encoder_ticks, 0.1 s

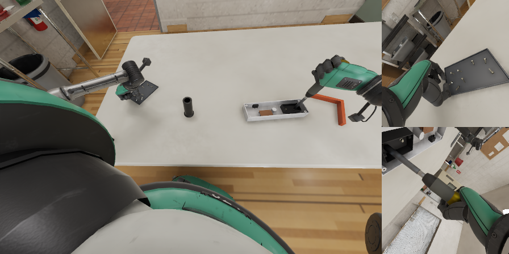R joints 38 27 -9 77 103 -58 -162, 679 -191 187, 94 34 -6, -34 94 -8, 0, tips 35 62 103, 20 36 71, 5 35 70, -9 30 66, -21 29 64. L joints 3 73 -15 111 32 -97 118, 386 503 21, 0 3 -100, 3 -100 -3, 2, tips 17 -35 106, 18 -59 108, 7 -43 74, -10 -40 66, -22 -39 60. Torso joints 228. Base. Head 26 54. Camera 125 32 500, 41 25 -88, 43 -90 -6
2479,2352,1949,2919,3217,1387,206,0,35,62,103,20,36,71,5,35,70,-9,30,66,-21,29,64,2087,2883,1878,3306,2416,949,3393,2,17,-35,106,18,-59,108,7,-43,74,-10,-40,66,-22,-39,60,228,0,0,2048,2339,2661

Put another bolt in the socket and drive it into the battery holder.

2482,2348,1947,2907,3216,1385,199,0,34,64,103,20,44,57,5,43,56,-10,41,55,-22,39,48,2089,2881,1877,3305,2415,949,3391,2,18,-34,107,18,-60,108,6,-43,74,-10,-40,66,-21,-39,60,228,0,0,2048,2338,2661
